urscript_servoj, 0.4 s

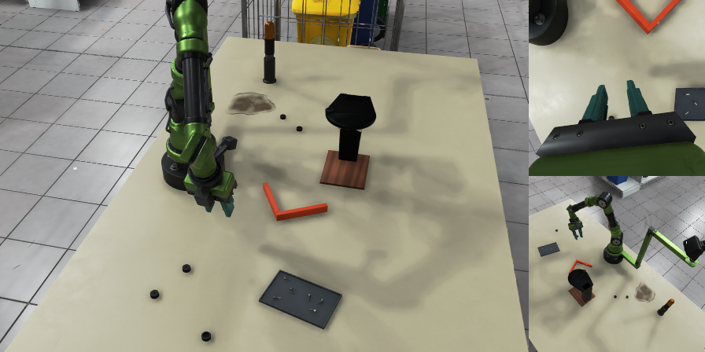R joints 50 16 -18 116 -7 79 -2, 156 -251 116, 4 35 -94, 99 -12 -1, 36. Camera 465 -1109 898, -19 77 -61, 97 23 -1
servoj([0.8749, 0.2850, -0.3080, 2.0327, -0.1170, 1.3806, -0.0366])
rq_move(157)

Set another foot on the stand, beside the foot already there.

servoj([0.9337, 0.3659, -0.3435, 2.0677, -0.0404, 1.0095, 0.0026])
